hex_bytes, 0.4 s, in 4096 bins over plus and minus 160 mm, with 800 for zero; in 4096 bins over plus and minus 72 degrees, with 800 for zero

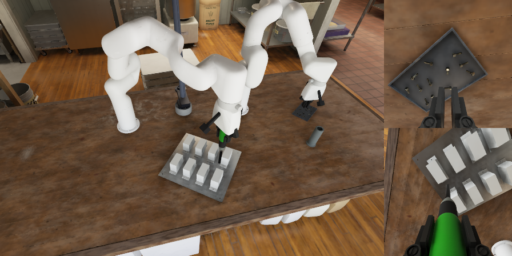R 121 594 552, 0 100 0, -54 0 84, 34. L 667 794 985, -1 100 5, -99 -1 -12, 9. Camera 1624, 0 71 70, 100 0 0

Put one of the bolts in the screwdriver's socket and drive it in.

800800800800800800FFF8177F694A80380080EE52
